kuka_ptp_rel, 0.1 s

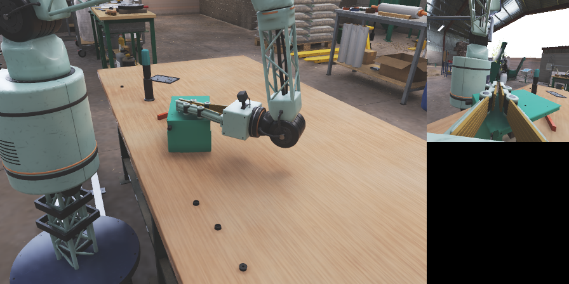R joints 75 71 99 14 102 4, 222 -397 149, -3 100 2, 100 3 -2, 6. Torso joints 155. Base. Camera -607 -960 538, 78 43 -46, 48 -88 0

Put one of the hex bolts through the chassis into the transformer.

PTP_REL {A1 0.00, A2 0.09, A3 -0.05, A4 0.00, A5 -0.05, A6 -0.01}
GRIP(7.2)
